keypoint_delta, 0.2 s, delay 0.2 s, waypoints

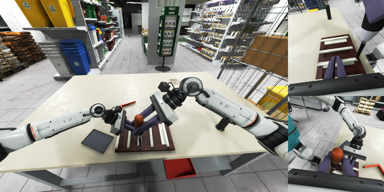R -36 342 230, -74 64 -19, -24 1 97, 35. L -23 499 316, 75 66 3, 4 0 -100, 8. Base. Head -4 38. Camera 537, 0 61 79, 100 0 0

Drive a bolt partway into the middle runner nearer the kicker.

R500499502497501513503500494 L501501500497504494496504503 B500500500
